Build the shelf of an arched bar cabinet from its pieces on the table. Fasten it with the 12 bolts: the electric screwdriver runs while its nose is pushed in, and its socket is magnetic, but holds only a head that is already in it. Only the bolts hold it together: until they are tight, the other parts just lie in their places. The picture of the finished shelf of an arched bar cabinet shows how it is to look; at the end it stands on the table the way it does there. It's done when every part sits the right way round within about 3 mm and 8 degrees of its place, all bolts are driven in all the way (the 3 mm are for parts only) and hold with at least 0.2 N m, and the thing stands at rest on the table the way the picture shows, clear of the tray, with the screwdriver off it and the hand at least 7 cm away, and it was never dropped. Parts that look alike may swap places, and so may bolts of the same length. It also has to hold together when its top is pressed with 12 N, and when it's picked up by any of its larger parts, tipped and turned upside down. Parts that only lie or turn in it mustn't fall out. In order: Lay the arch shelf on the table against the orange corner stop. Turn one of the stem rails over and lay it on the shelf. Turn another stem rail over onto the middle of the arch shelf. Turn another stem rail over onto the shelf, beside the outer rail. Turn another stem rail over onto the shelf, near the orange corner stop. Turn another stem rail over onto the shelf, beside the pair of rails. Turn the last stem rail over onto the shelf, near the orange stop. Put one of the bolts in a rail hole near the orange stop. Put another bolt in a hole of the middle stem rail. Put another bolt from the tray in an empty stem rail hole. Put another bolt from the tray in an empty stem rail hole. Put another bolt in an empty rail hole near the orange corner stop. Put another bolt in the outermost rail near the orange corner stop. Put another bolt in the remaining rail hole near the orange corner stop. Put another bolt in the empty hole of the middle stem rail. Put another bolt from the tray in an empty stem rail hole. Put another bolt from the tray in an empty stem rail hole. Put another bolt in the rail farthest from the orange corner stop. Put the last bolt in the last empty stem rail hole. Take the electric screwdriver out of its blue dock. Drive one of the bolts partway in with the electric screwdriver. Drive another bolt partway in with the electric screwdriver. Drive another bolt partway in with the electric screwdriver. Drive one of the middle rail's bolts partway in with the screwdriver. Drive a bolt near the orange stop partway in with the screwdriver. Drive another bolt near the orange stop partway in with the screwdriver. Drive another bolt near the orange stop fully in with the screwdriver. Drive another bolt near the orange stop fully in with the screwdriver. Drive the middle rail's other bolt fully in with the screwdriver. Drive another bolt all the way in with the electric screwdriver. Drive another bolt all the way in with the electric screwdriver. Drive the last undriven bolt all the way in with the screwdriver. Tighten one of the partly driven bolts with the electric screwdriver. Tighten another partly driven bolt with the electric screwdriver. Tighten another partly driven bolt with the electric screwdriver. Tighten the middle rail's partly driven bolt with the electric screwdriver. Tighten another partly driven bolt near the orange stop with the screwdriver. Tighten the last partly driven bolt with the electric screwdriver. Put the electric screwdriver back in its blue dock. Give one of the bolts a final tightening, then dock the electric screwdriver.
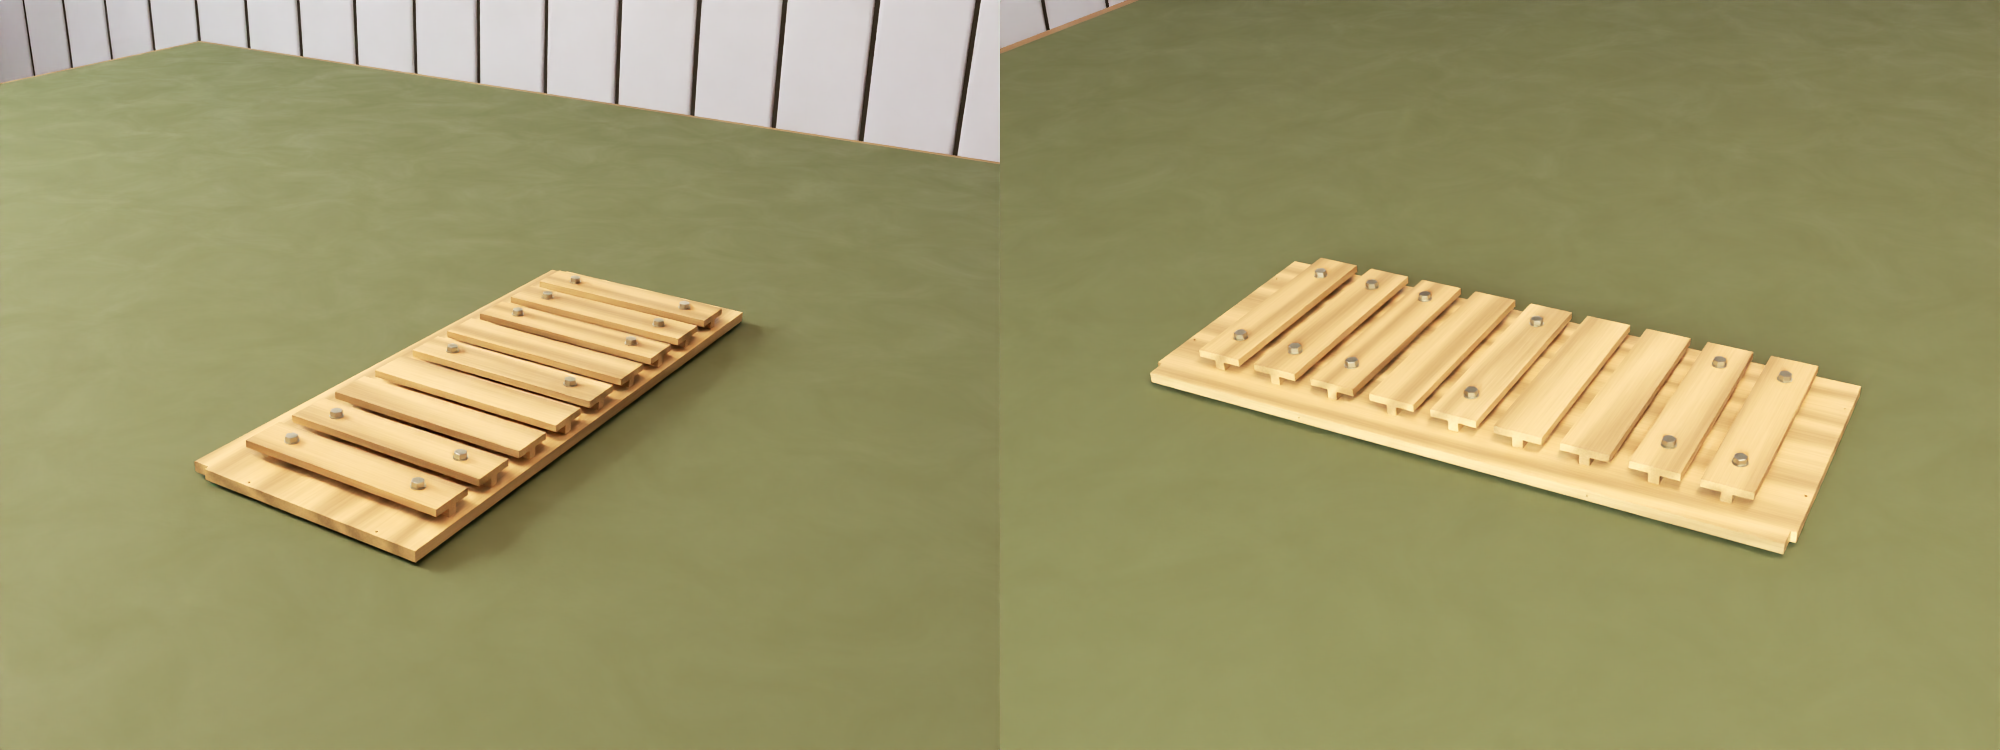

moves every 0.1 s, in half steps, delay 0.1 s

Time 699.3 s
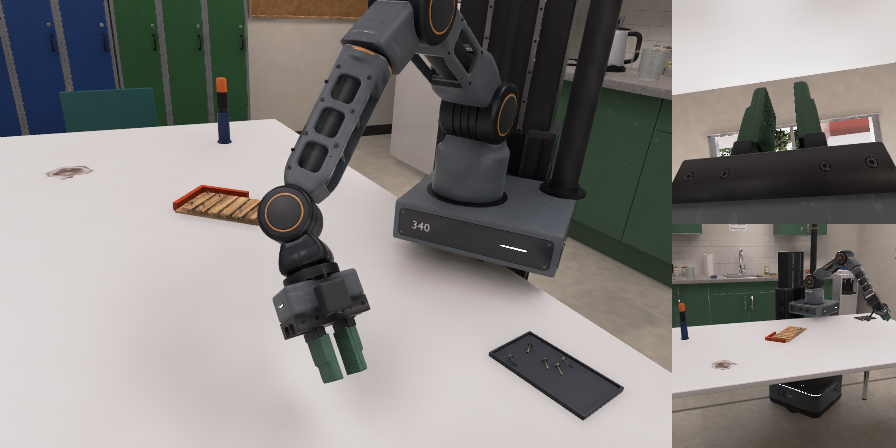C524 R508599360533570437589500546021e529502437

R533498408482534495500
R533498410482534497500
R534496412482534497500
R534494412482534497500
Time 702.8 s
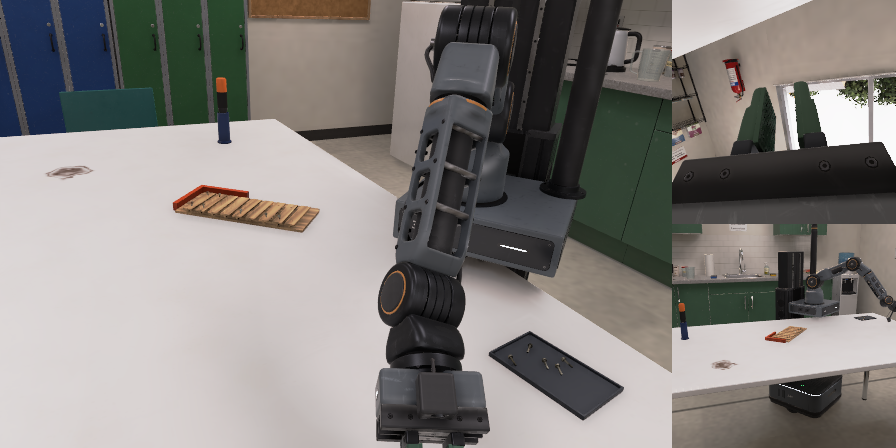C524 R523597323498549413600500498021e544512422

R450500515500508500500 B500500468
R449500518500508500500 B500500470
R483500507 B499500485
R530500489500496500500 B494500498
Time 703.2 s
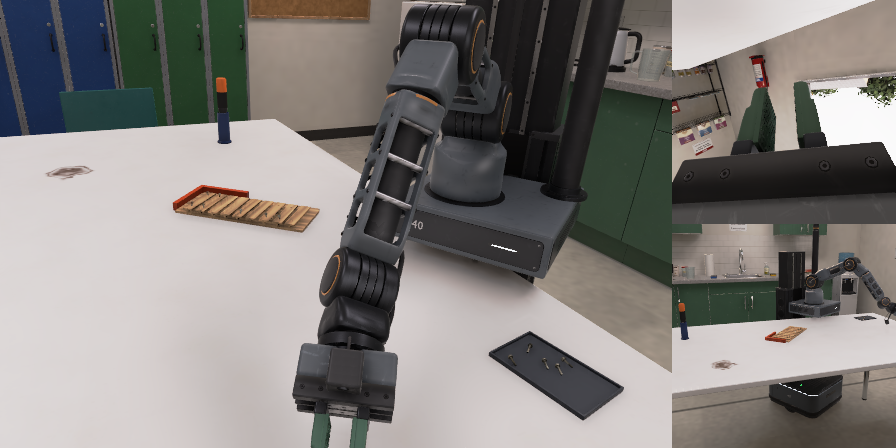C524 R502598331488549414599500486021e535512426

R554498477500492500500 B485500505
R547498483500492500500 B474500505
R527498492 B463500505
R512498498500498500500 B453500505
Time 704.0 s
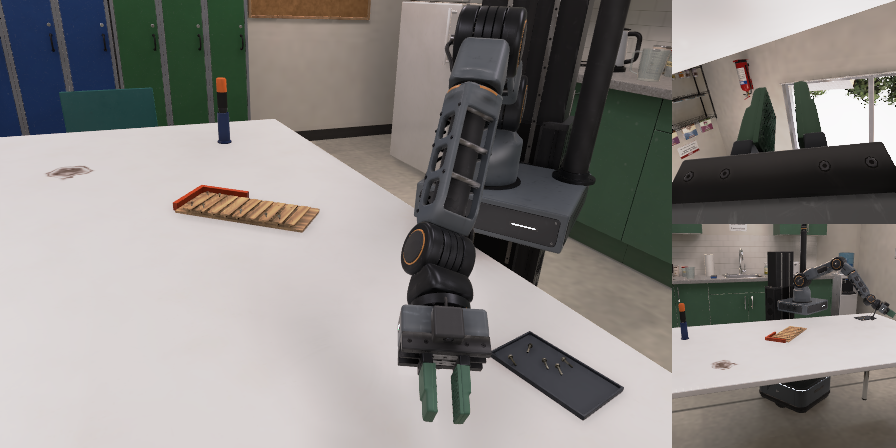C524 R538598355496550413600500495021e561512454

B434499507
R496500501 B435500506
B439500507
R496500501 B445500507
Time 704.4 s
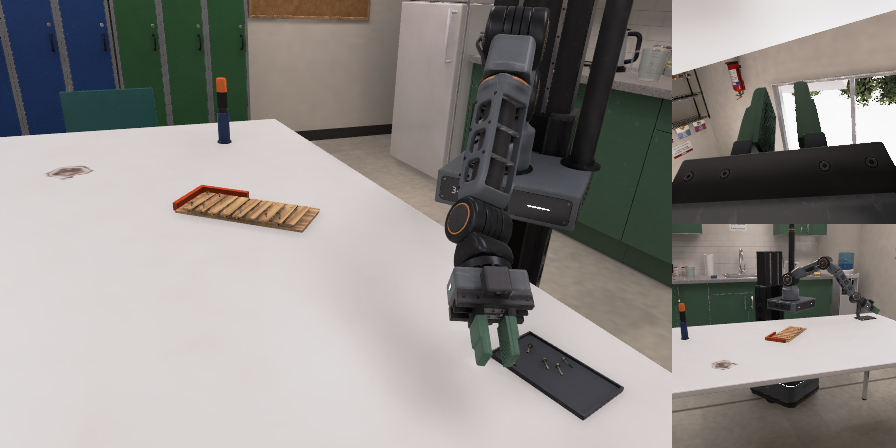C524 R556597378498549413600500497021e577512477

R499502498 B453500507
R496502499 B462500505
R494502500500502500500 B472500504
R492502500 B483500502
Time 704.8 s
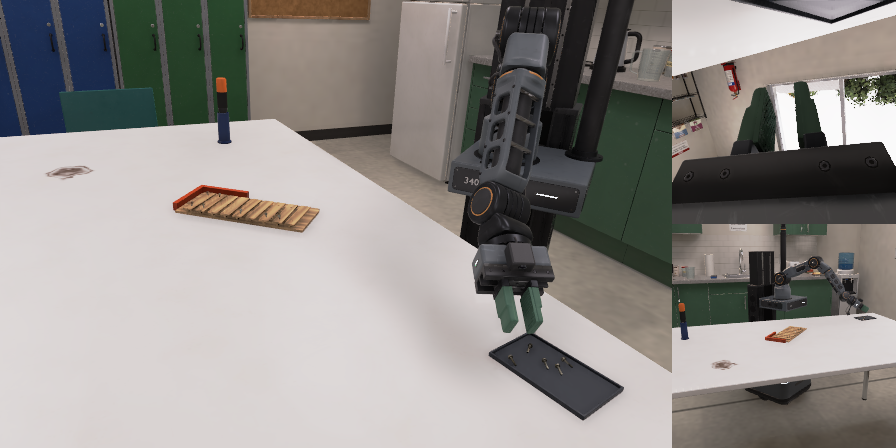C524 R567597392499549413600500498021e587512491

R490502503
R490502501
R492500500500502500500
hold
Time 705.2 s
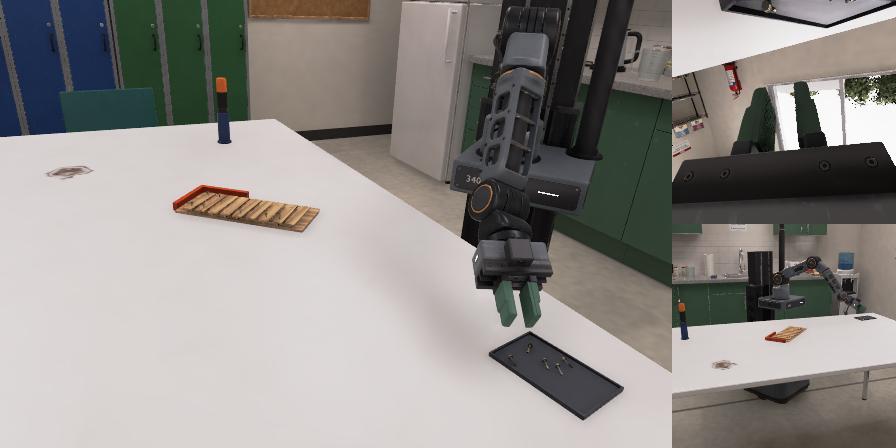C524 R566597393498549413600500498021e587512493

hold
hold
hold
hold
hold
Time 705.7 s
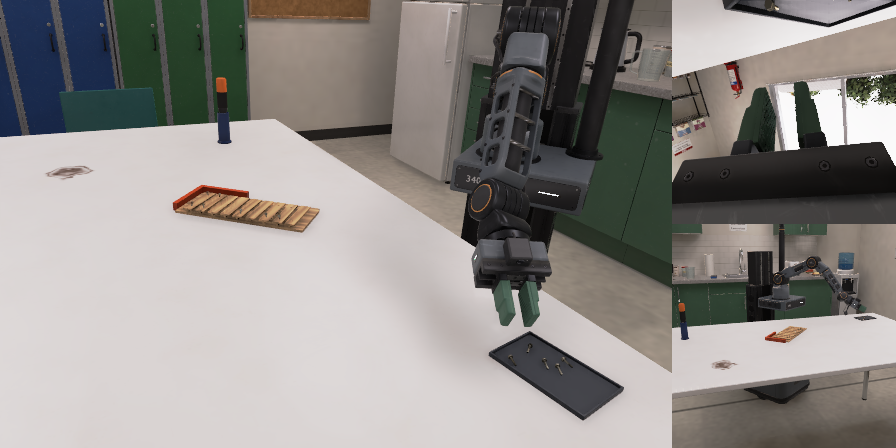C524 R566597394498549413600500497021e587512493

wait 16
R500502500
R500526500
R499550498
R499550498
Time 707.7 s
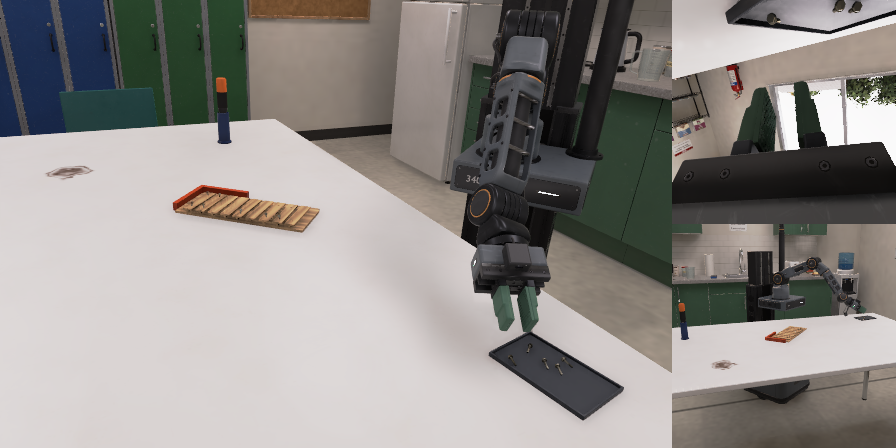C524 R566603393498550413600500497021e587516491

R500532500
R501514502
R500504500
hold
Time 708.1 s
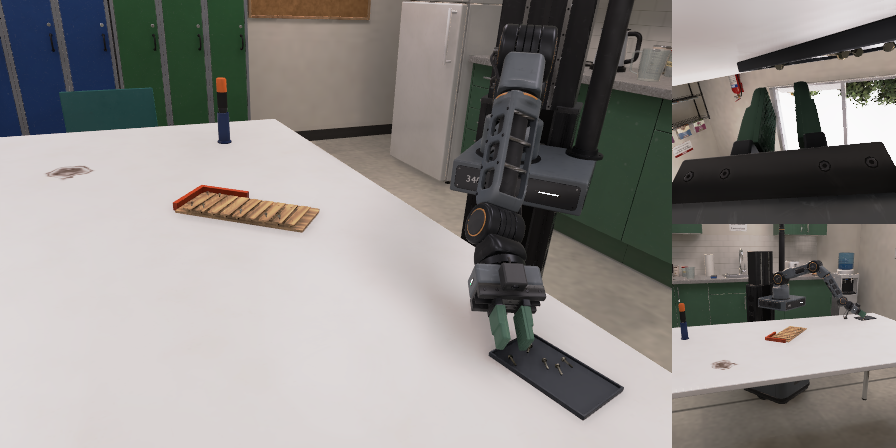C524 R566607393498549413600500497021e586520490

R500500500
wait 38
R500500500500498500492
R500502500500496500500
R502504501500494500500
R505506503500492500500
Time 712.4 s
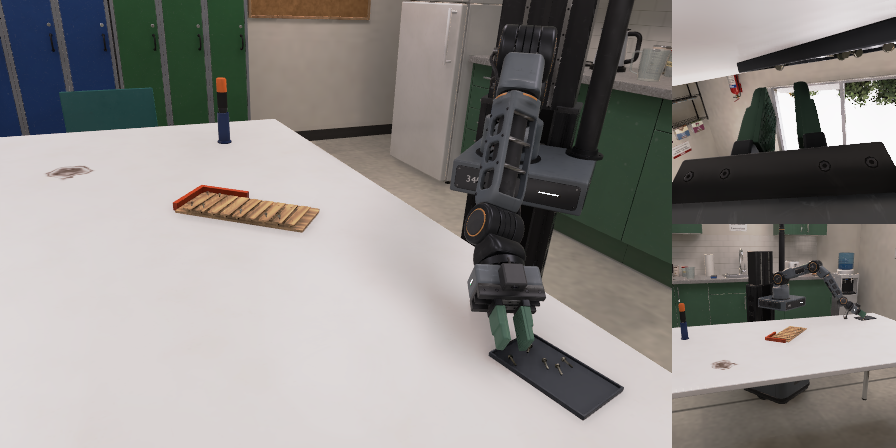C524 R566608393499549413600500499013e586520490

R505508503500488500500
R505510503500488500500
R505510503500492500500
R503508503500496500500
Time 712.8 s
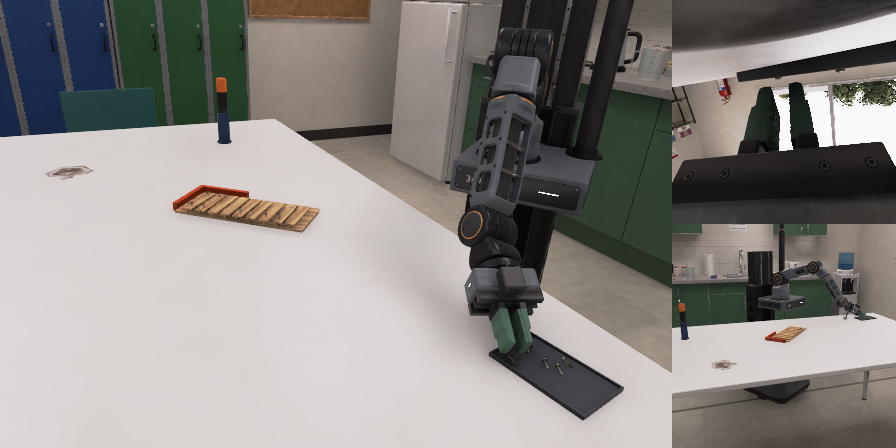C524 R567610394506549413600500507013e584522490

R501506502500498500500
R502504499
R504500499
R504500501
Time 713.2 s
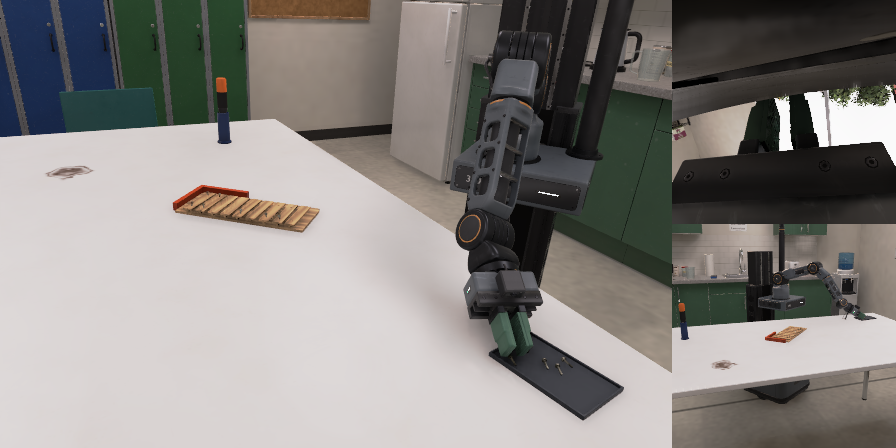C524 R568611394507549413600500508013e584522490

R505500503
hold
R502498501
R502500499
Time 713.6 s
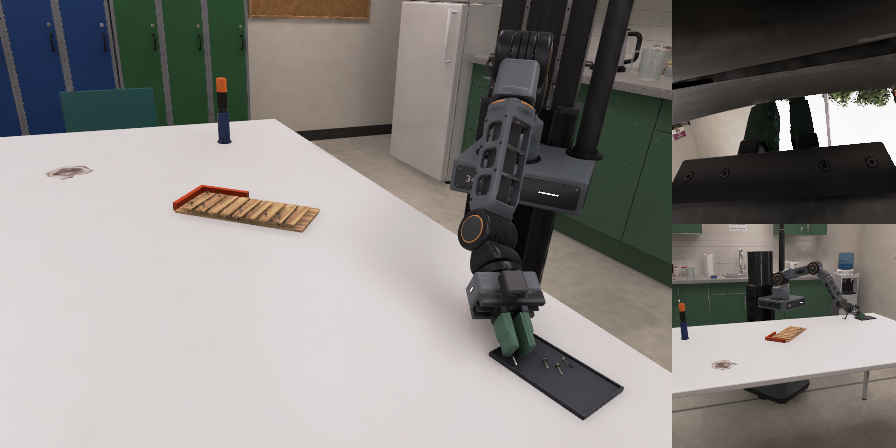C524 R568611394507549413600500508013e585522490

hold
R499502498
R497500497
R497502497
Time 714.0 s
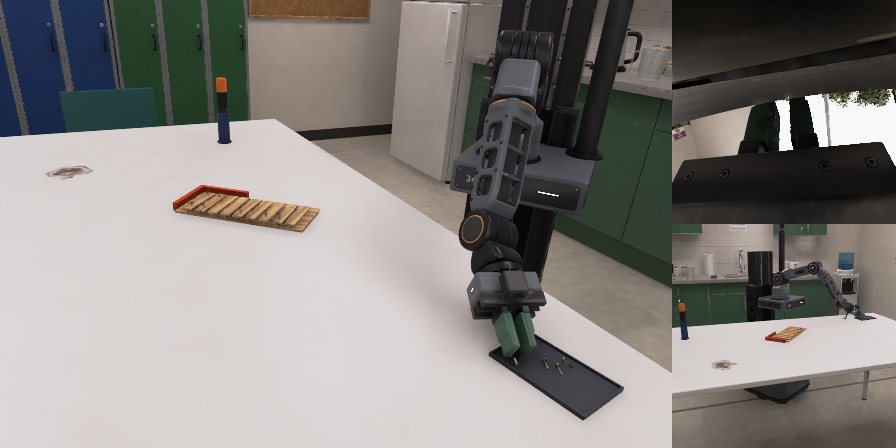C524 R568611394507550413600500508013e585522490

R498502499
R498502499
hold
R500502500
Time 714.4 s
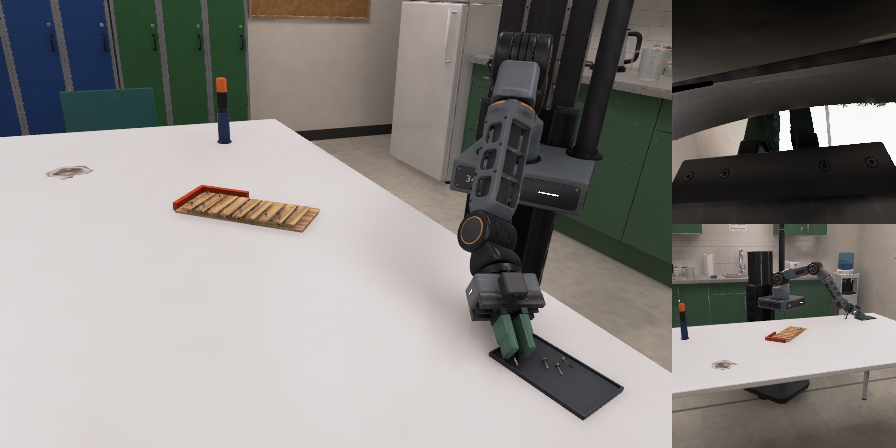C524 R568611394507549413600500508013e584523490

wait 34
R500500500500500500487
hold
hold
hold
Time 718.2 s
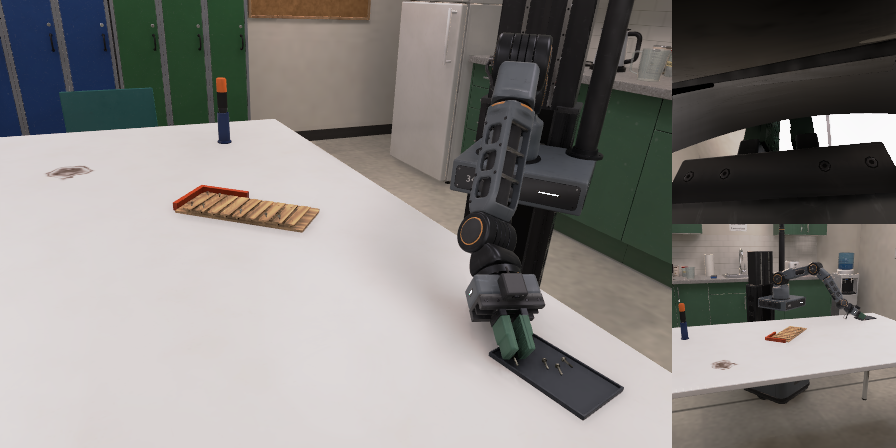C524 R568611394507549413600500508007e584523490

hold
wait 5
R500496500
R500488500
R500480500
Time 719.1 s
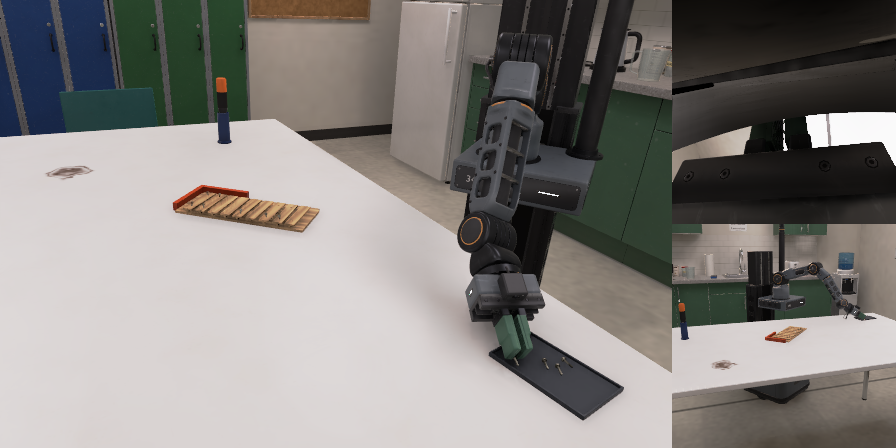C524 R568611394507549413600500508006e585522490

R500478500
R497480503500498500500
R492486509499496502500
R483490520500490508500
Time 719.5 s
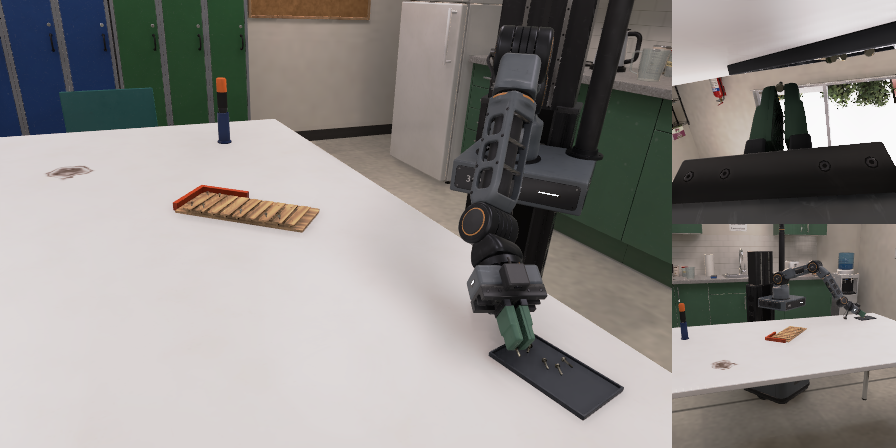C524 R568606394508549413600500509006e584519491

R470490539502482514500
R458484553502476520500
R449482566501472525500
R445482571502468529500
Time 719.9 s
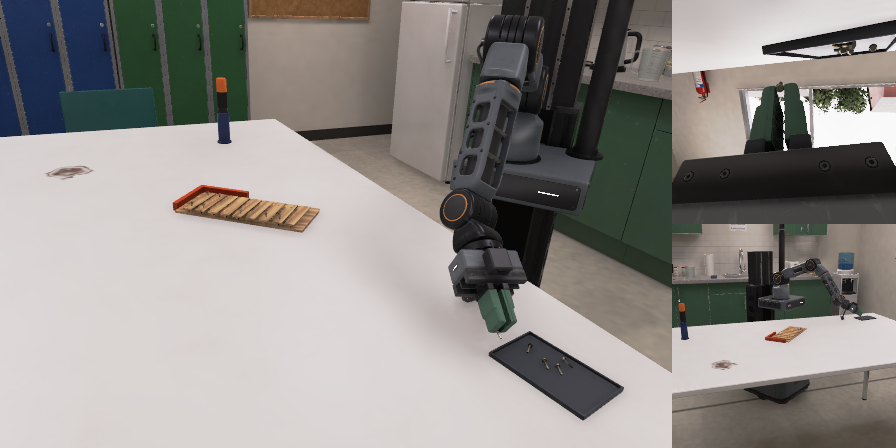C524 R560604403514551415596513523006e578513497

R442482576504464528500
R440484577504464528500
R440488577504464528500
R440492577503464530500
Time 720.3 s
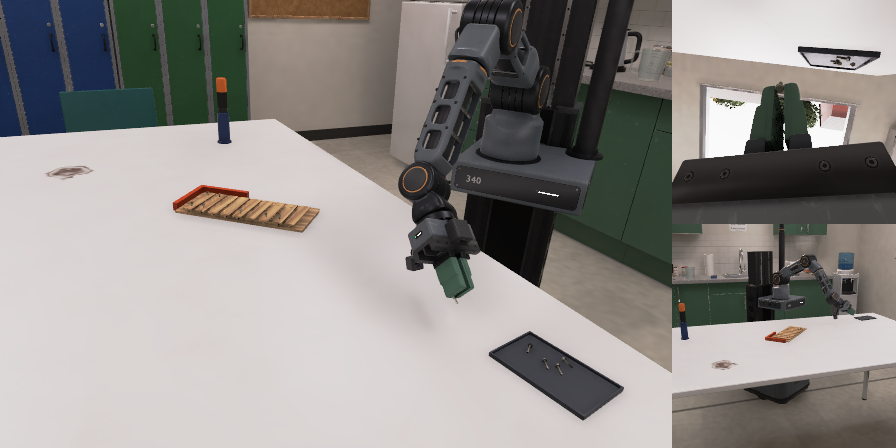C524 R548600420523557421583531547006e569508506

R438496578503464530500
R438498578503464530500
R438500578503464530500
R439500580505466530500
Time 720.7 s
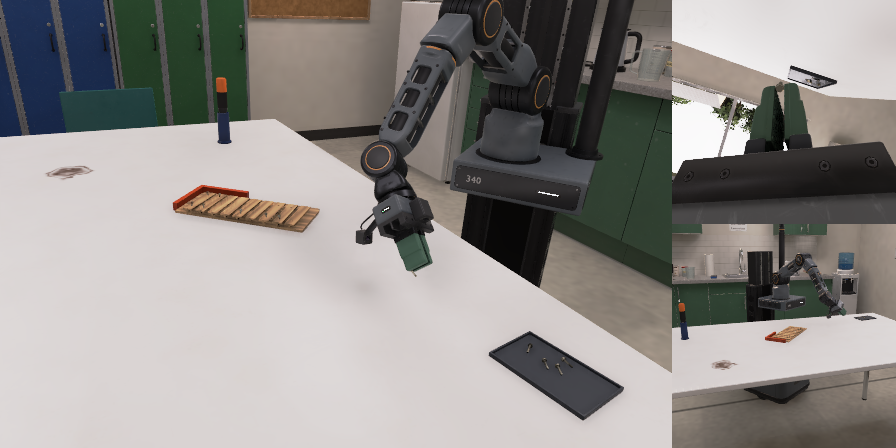C524 R535599437529565430558547567006e562506514

R439502580504466528500
R440502577502464529500
R438504578503464530500
R438502578503464530500
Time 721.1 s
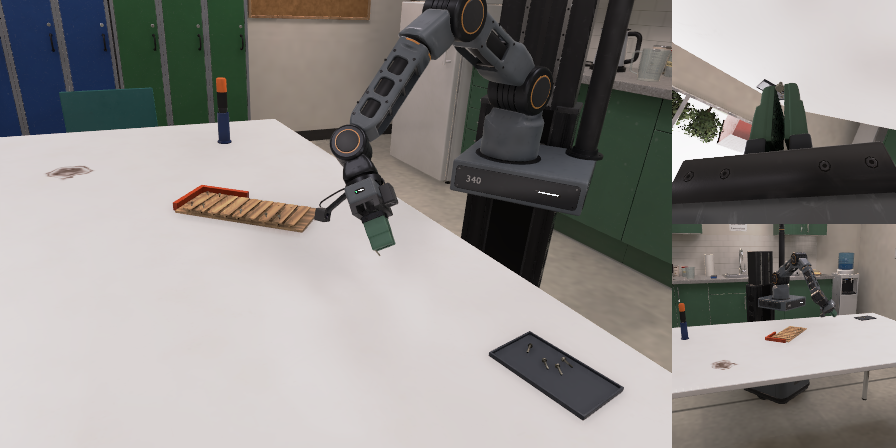C524 R521599454531573439528555579006e556505522

R439502580503464530500
R439504580505466530500
R436504578505466530500
R436502578503464530500
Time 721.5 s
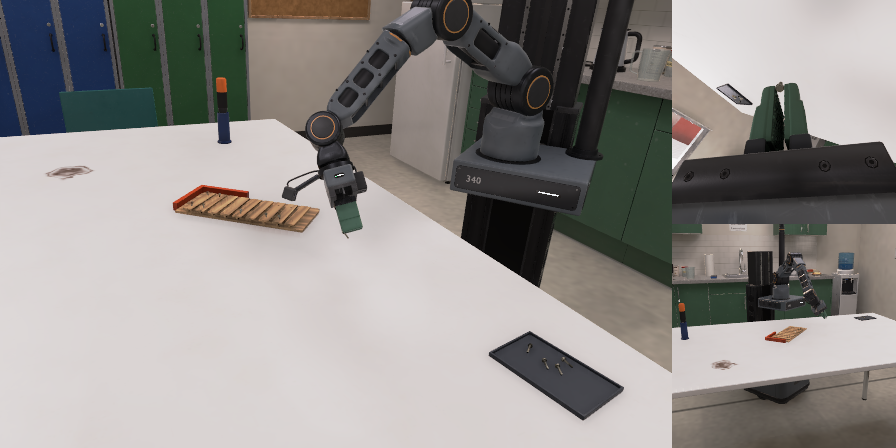C524 R508600471528581449493555583006e551506529

R437502580503464530500
R437502580503466530500
R436502578503466530500
R436502578505464530500
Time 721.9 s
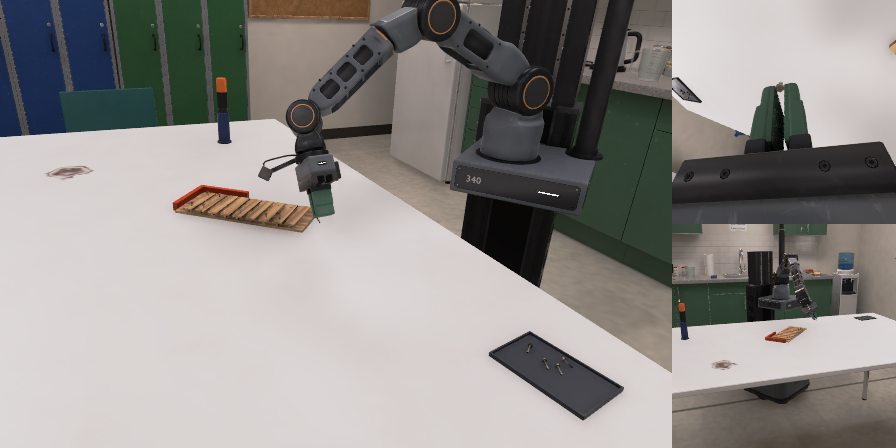C524 R494601489521588457460548578006e547507536

R436502578505466530500
R436502576502466529500
R436502576502466529500
R436502576503466530500
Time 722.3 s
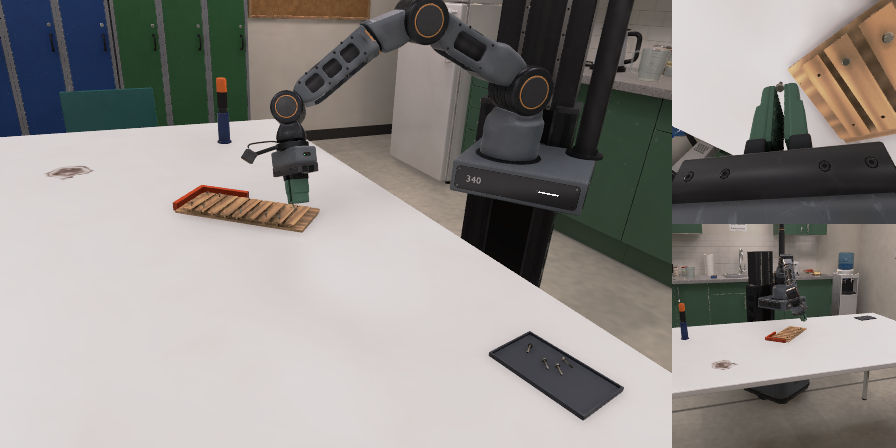C524 R480601506512592463431534564006e543510543

R436502576503466530500
R436502578503466530500
R438502578503466530500
R444502570504470528500
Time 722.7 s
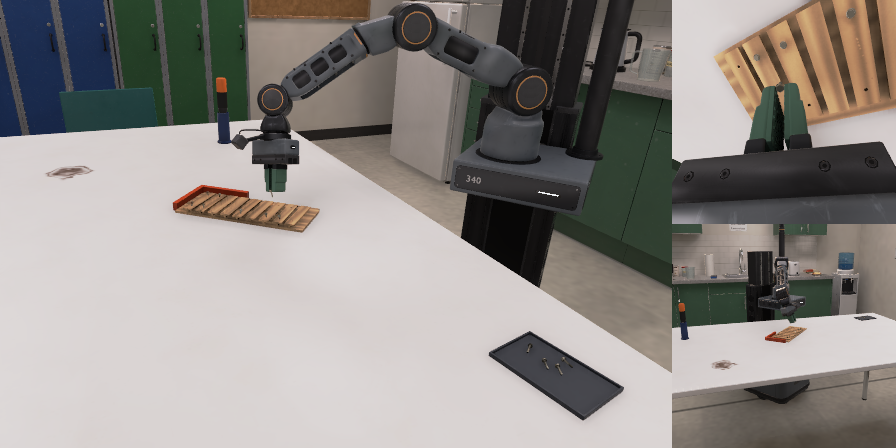C524 R466601523500594467411515544006e540514551

R454502554503476522500
R466504538503482516500
R482510522500490508500
R492512509501496504500
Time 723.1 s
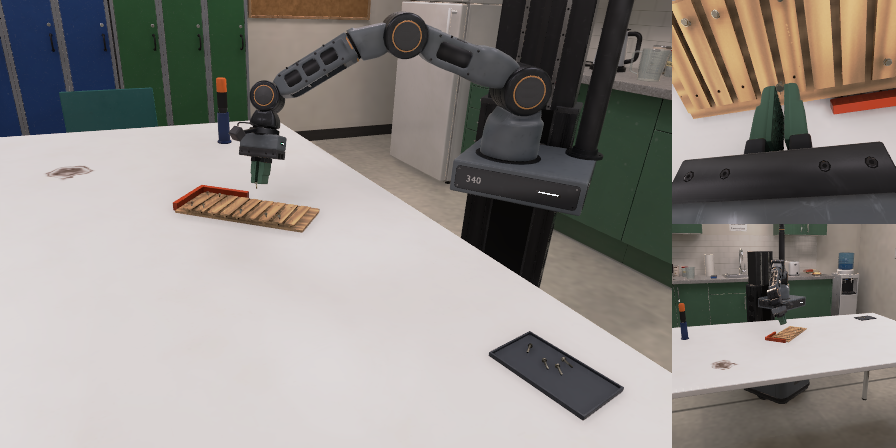C524 R457602534491594468404501528006e537519555

R499508502
R500502500500500500500
R500500500
hold
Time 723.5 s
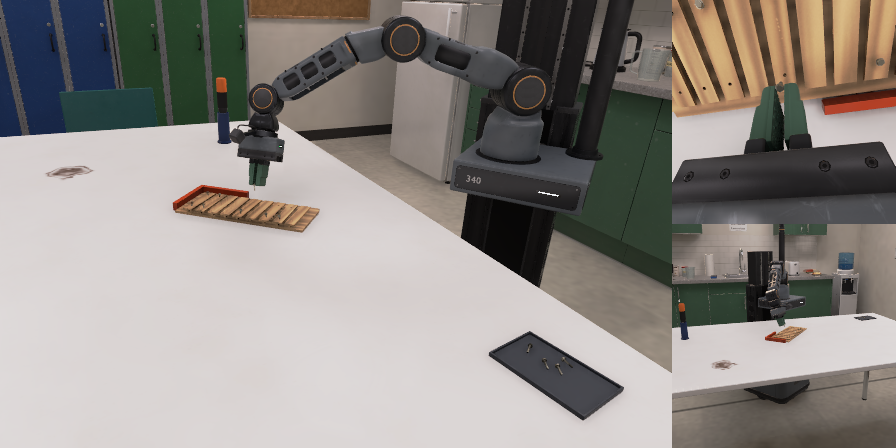C524 R456604534491594468404500527006e537520555

hold
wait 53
R500504500
R500508500
R500508500
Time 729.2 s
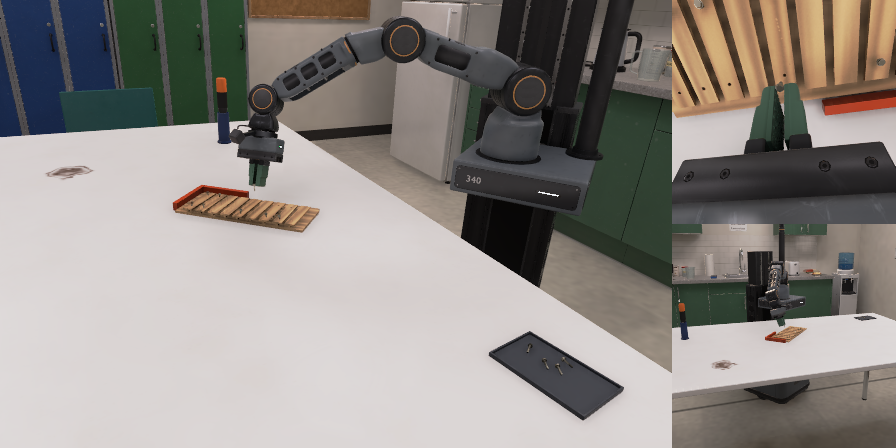C524 R456605534491594468404500527006e537520555

R498508501
R498508501
R500510500
R500510500
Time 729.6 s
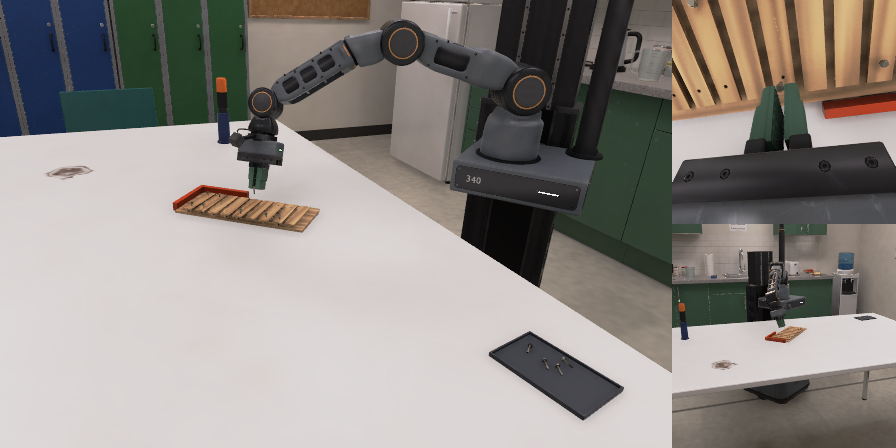C524 R456606535491594468404500528006e536522555

R500510500
R498508501
R500508500
R500510500
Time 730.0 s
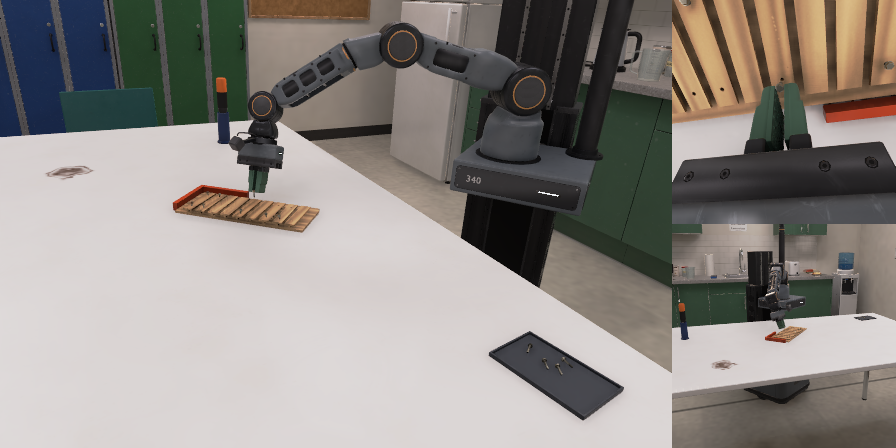C524 R456608535491594468404500528006e536523555

R500510500
R500508500
R500506500
R500506500
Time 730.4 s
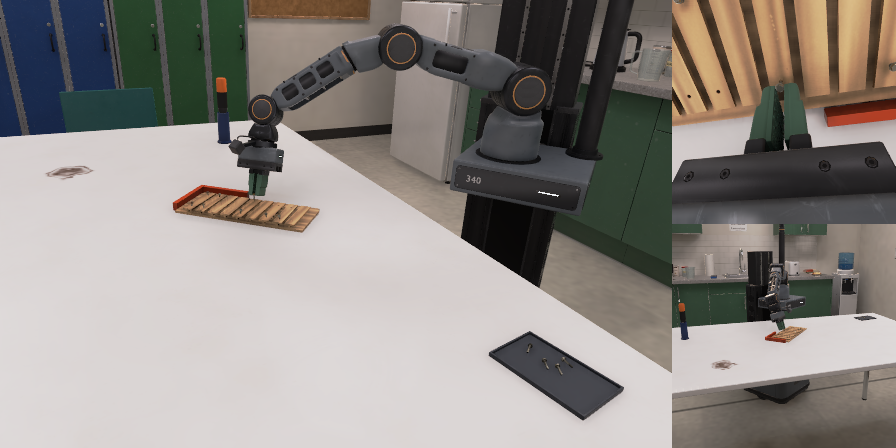C524 R456610535491594468404500528006e536524555

hold
R499504498
hold
R500504500
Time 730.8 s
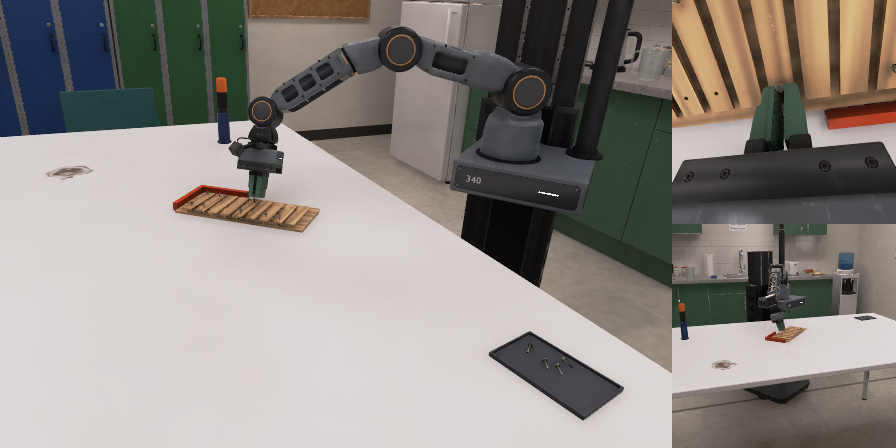C524 R456611534491594468404500528006e535525555

hold
R500504500
hold
R500502500
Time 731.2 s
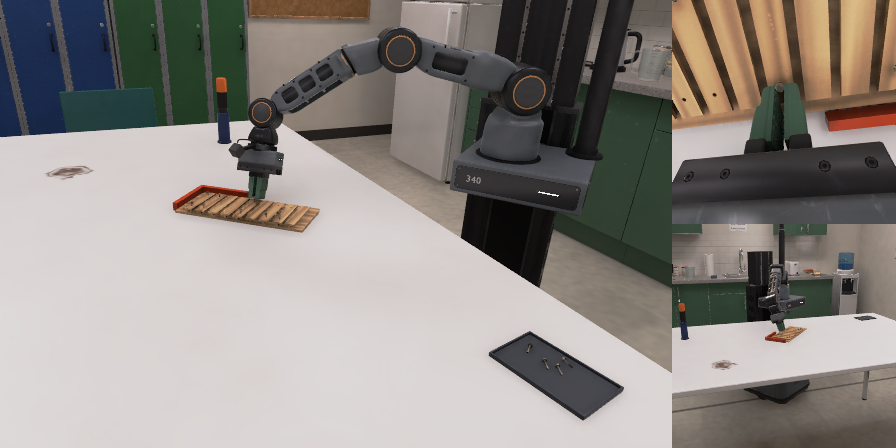C524 R456612534491594468404500528006e535525555

hold
hold
hold
hold
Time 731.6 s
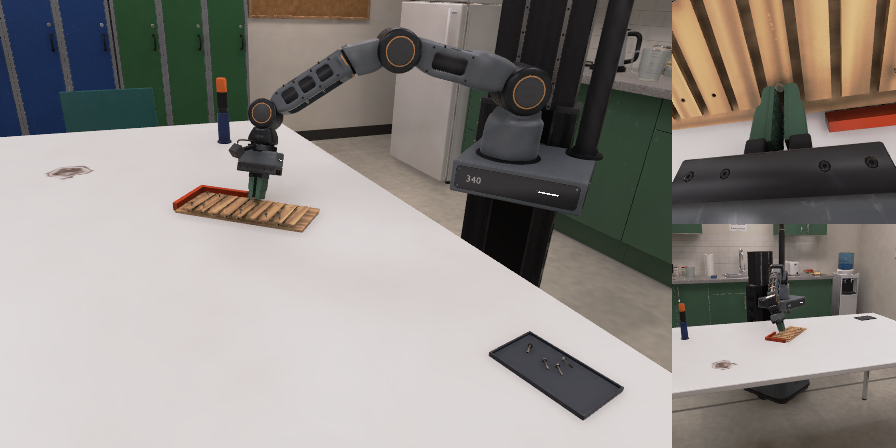C524 R456612535491594468404500528006e535525555

hold
hold
hold
hold
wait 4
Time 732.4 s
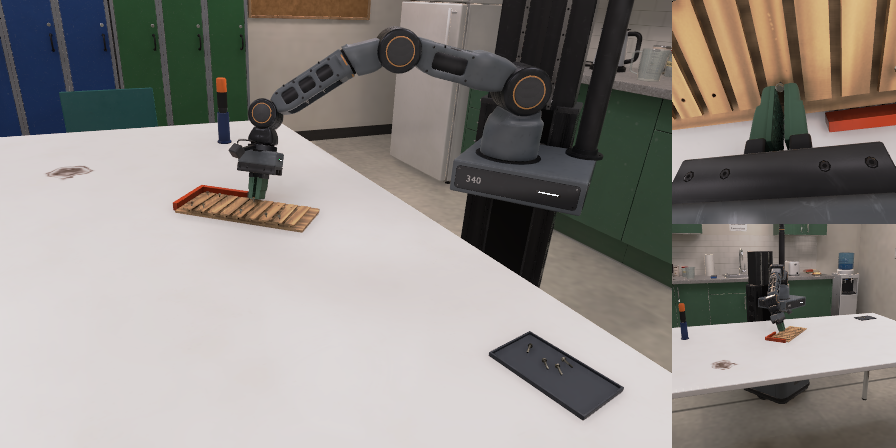C524 R456612535491594468404500528006e535525555

R500500500500500500514
R500500500500500500505
hold
hold
hold
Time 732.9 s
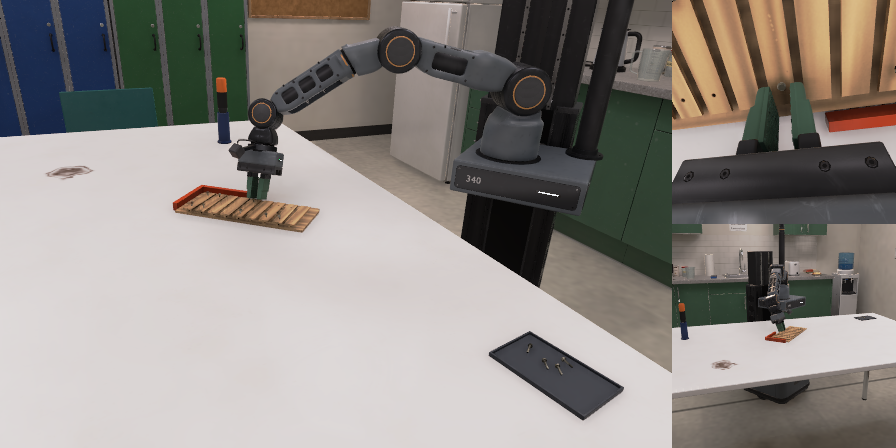C524 R456612535491594468404500528020e535526555

hold
hold
hold
R502498499
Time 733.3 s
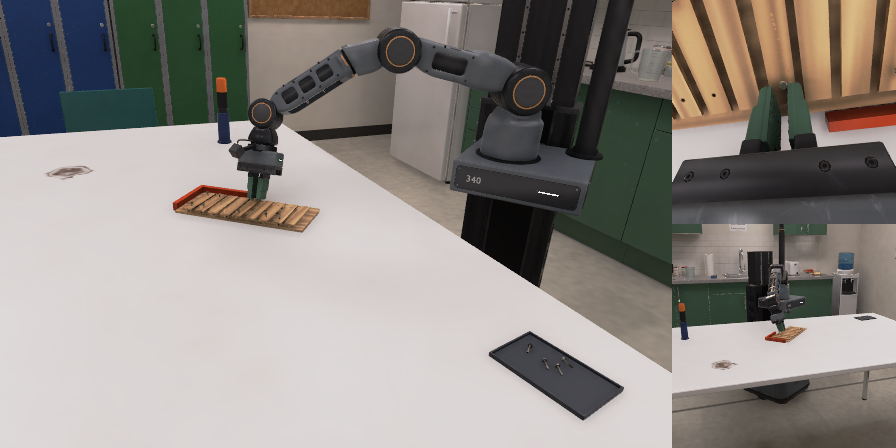C524 R456612535491594468404500528011e535526555

R502494499
R500486500
R498476501
R500474500
